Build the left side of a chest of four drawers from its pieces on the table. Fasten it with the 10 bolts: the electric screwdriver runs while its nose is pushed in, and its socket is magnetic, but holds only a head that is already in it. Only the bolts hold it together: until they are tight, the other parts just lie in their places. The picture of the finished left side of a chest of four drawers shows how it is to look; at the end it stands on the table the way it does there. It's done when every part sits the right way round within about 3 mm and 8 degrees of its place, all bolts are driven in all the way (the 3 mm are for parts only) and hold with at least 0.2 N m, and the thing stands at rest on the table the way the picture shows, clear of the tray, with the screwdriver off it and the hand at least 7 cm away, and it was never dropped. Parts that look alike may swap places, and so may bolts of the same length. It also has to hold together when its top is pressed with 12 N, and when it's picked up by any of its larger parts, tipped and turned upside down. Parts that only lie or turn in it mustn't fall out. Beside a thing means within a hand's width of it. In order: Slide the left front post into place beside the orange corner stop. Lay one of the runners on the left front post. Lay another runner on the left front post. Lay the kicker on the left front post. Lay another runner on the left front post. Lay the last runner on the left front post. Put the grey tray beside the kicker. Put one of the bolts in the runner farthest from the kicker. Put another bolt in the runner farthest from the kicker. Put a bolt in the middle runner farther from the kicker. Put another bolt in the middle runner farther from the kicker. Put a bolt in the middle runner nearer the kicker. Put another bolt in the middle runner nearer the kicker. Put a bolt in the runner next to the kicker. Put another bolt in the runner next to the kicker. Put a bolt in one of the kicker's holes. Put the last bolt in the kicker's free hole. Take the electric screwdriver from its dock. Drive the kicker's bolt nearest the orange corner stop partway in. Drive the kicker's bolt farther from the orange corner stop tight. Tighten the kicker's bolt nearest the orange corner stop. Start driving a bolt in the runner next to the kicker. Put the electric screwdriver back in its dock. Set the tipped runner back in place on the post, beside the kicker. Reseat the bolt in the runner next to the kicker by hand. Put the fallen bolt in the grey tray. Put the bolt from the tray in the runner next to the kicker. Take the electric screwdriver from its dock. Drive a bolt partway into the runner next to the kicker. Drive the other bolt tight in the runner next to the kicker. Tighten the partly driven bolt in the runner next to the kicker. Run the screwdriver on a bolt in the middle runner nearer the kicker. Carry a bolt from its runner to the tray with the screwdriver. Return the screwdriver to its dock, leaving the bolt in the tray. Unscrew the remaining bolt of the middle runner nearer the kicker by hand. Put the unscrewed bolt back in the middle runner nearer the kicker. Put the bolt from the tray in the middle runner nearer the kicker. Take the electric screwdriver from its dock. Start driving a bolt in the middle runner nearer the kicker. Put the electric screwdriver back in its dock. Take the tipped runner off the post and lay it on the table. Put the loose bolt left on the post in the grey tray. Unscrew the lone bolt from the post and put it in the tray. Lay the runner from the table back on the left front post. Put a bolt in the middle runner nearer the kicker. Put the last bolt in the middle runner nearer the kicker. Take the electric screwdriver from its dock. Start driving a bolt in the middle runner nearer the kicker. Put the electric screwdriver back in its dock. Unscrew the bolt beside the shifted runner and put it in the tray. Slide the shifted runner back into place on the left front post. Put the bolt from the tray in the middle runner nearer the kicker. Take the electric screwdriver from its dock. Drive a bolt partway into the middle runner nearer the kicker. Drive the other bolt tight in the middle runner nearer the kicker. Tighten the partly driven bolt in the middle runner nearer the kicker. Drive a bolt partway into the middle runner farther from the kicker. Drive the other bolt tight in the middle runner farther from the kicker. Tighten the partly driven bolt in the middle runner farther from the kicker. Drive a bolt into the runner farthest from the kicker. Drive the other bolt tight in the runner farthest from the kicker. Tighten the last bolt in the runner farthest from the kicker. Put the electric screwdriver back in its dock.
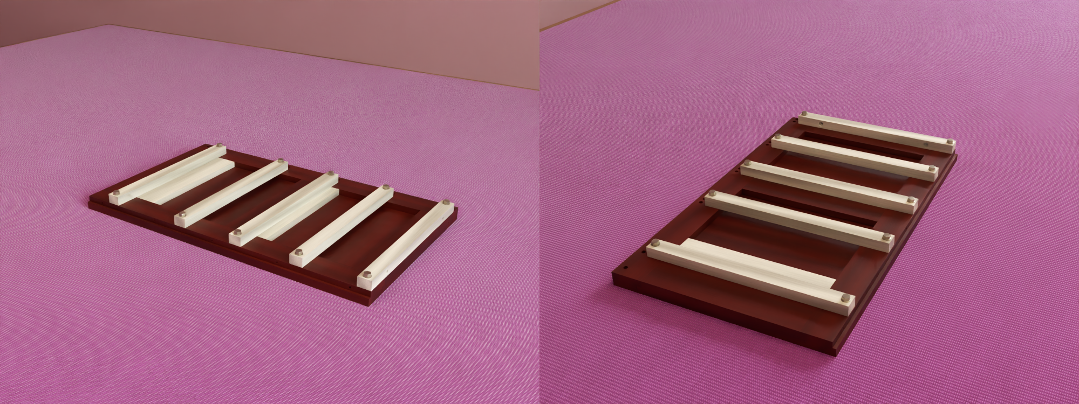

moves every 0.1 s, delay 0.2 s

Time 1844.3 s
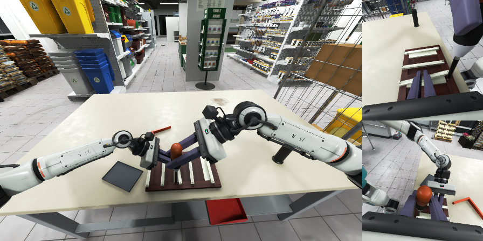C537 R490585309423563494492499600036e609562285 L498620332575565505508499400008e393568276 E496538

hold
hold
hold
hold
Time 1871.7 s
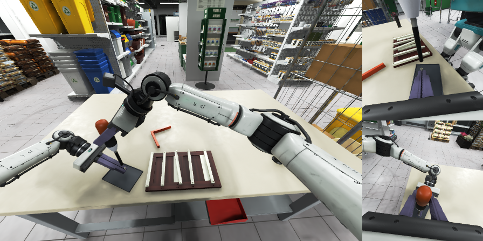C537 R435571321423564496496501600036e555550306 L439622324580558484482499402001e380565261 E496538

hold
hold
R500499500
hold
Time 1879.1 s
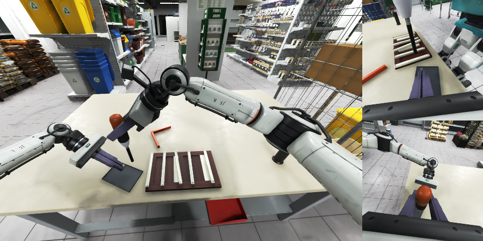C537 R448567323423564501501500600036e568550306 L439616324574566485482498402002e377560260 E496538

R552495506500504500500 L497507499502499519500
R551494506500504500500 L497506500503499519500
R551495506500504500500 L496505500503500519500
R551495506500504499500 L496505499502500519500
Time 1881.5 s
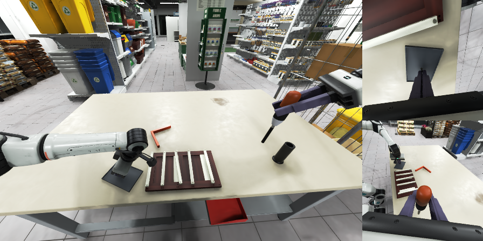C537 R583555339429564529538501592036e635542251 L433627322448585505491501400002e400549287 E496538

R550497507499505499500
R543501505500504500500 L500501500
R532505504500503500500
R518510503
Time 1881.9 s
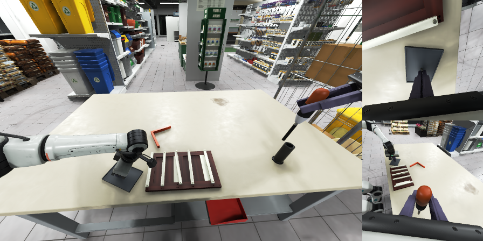C537 R605554342431564533544501590036e634541253 L433628322448585505491501400002e400550287 E496538

R506512502
R501508501
hold
hold
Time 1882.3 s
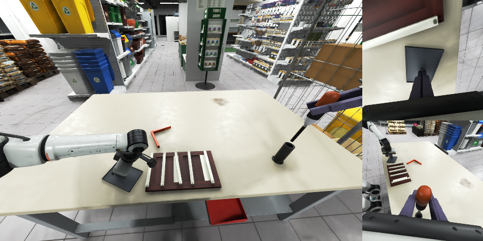C537 R615558343431564535547501588036e634542255 L433628322448585505491501400002e400550287 E496538

hold
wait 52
R500502500500500499500
R500508500499501498500
R501516500498501498500 L500500500500500500515
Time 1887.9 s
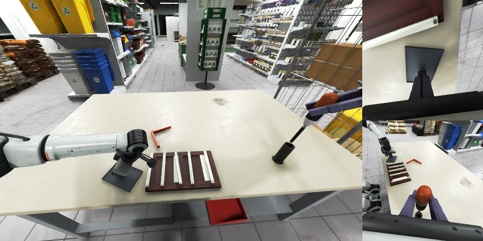C537 R615559343431564535547501588036e634542255 L433628322448585505491501400002e400550287 E496538

R501524500 L500500500500500500509
R500530500
R500533500
R499534499
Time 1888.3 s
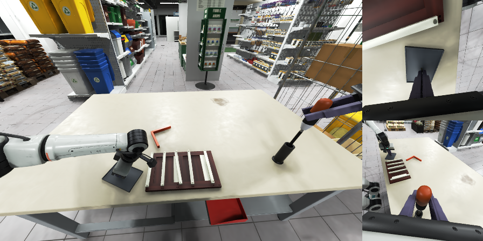C537 R615566343433566535547502588036e634543253 L433628322448585505491500400006e400550287 E496538

R500534499
R501530499
R501523500
R500515500
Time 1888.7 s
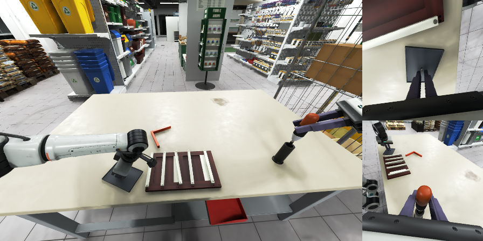C537 R615581343433566535547502588036e635545249 L433628322448585505491501400011e400550287 E496538

R500510499499500499500 L499498499
R500507499 L499495499
R500506500 L500493500
R500505499 L500492500e500492501
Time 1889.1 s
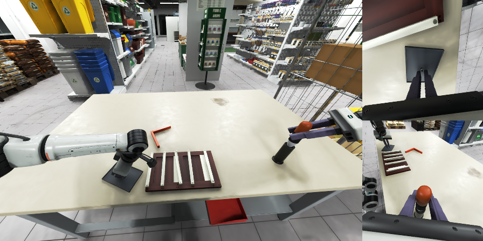C537 R615589343433566534547502588036e635546249 L433628322448585505491500400011e400550286 E496538

L500490500
R499501499 L500491500e500490502
Re500500500
L500498500
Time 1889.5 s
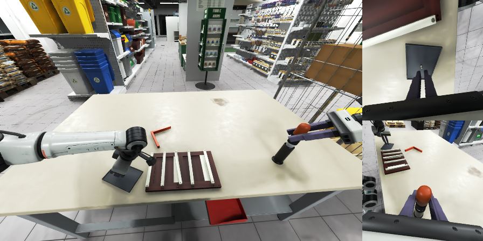C537 R615592343434566535548501588036e635546249 L433625322448585505491501400011e400547287 E496538

hold
hold
hold
hold
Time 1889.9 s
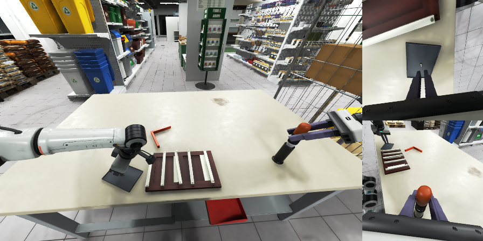C537 R615591343434567535548501588036e635546249 L433623322448585505491501400011e400545287 E496538

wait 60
R499501499499500501535
hold
hold
hold
R500500500500500500500
R500500500
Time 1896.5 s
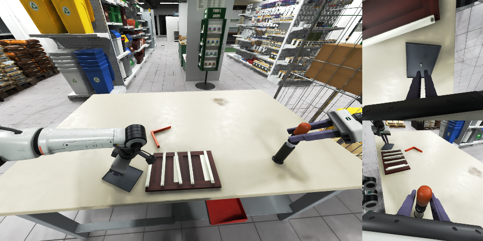C537 R615591343434566534547502588054e635546249 L433623322448585505491501400011e400545287 E496538

R502498499 L500498500
R508492495 L501490500e500490501
R517483491 L503483500500500498503e499482500
R526474487e501492498 L510482502501499494500
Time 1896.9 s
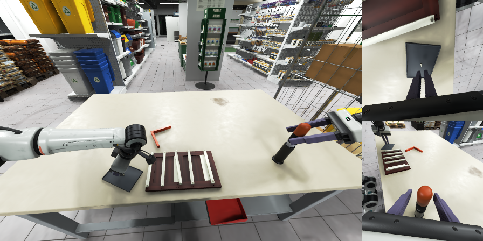C537 R615591343433566534547502588071e635546249 L433623322448585505491501400011e400545287 E496538

R528466485 L518487503501499489500e495491497
R523462488e500498504 L525496503500499486500
R514456492 L529499505501499483495e493501496
R501456496 L530503505501498482500
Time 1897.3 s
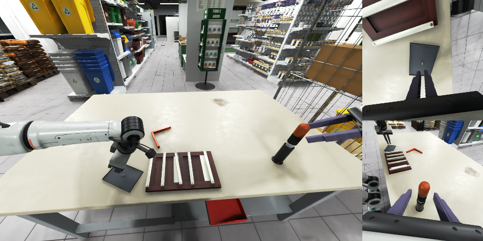C537 R625581338433566535548502588071e636543248 L437617323456589505492502400014e398540287 E496538

R487460500500499498500 L531501506501498481500
R469478503499497496500 L531503504500499481504
R454495505499495494500 L531502505500499482500
R449501505500494494500 L531502505500498482500
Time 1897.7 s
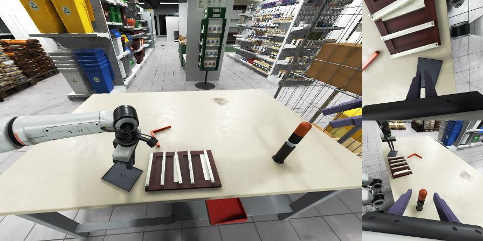C537 R626561336434567534547501588071e635540251 L450615325480598506495505400008e395540285 E496538

R449501505500494494500 L532501505500498481500
R448500505499494494500 L532500505500498481500
R447500506499494494500 L531500505500499482500
R448501506499494495500 L530499505500499482500
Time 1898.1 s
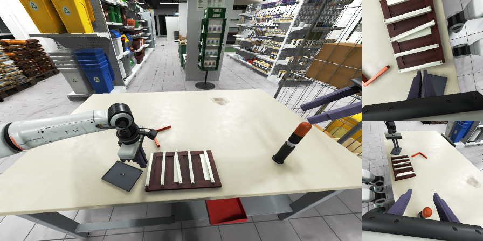C537 R605560338439574529540498592071e635540251 L464615327508600505499505400008e393544282 E496538

R449501505499494495460 L530498504499499481500
R449500505499494495460 L530498504499498481500
R449502505499494494460 L530498505499498482500
R450506504499494494460 L531498505499499482500
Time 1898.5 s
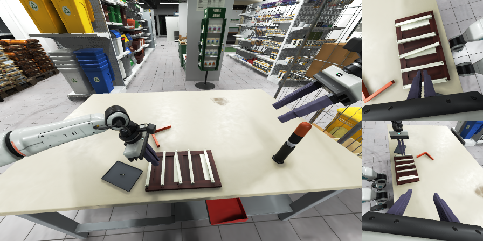C537 R583560340444580522532496595071e631542261 L476614329534594505502504400008e391550280 E496538

R452511504499495495473 L531498504499499481500e502516496
R456519505499495496500 L530497504499499482500
R458526505500495496500 L527498504499499484500
R460531504499495496500 L520503503499499488500
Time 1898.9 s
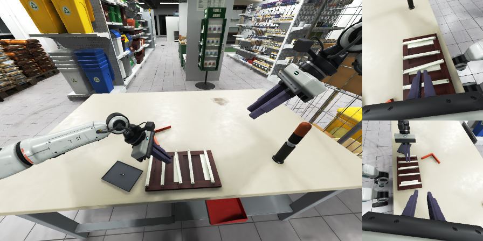C537 R561563343450585516523496597019e624543274 L489613331558581504505501400008e392558279 E496538

R460532503499495496500 L512506502500499492500
R459532504499495496500 L505509501500499496500
R459532504499495496500 L502510500500500498500
R460532505499495496500 L500507500
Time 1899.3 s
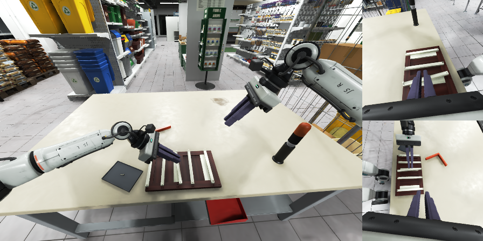C537 R543576344454588511515496599014e615548284 L498614332572569504507498400008e394565277 E496538

R460533505499495496500 L500504500
R460532504499495496500 L500503500
R460532504499495497500
R460532504499495497500
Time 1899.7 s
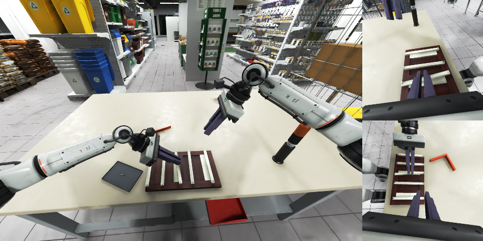C537 R525590346459591505507497600014e602552293 L498617332574568504507498400008e395567277 E496538

R461532503499495496500
R461531504499496496500
R465530504499496497500
R475528503500497498500
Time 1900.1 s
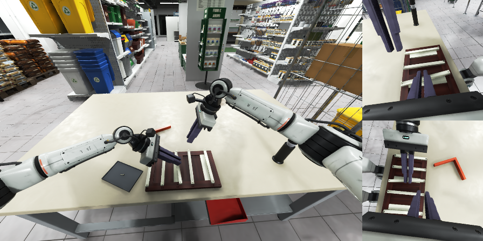C537 R508604348465594500499500600014e586556300 L498618332573568504507498400008e395567277 E496538

R485524502500498499500
R493519501
R497514500
R499507500501500500500
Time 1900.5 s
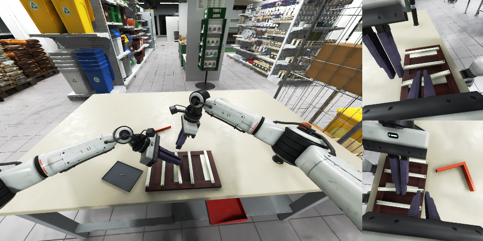C537 R496616349468595496494502600014e573559303 L498618332573568504507498400008e395567277 E496538

hold
R500500500
hold
hold
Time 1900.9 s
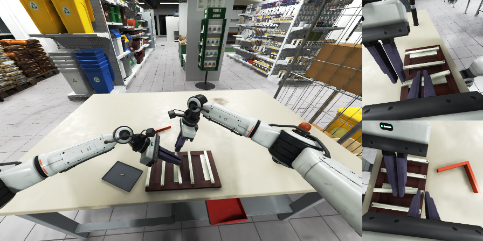C537 R495620349468595497494501600014e572561302 L498618332573568504507498400008e395567277 E496538

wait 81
L500501500
R500501500 L500503500
R500502500 L500504500
R500504500 L500505500
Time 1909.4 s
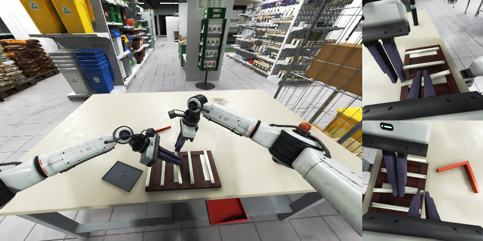C537 R495620349468595497494501600014e573561302 L498618332573568504507498400008e395567277 E496538

R499504500 L500505500
R499504500 L500504500
R500503500 L500504500
R501504500 L500505500
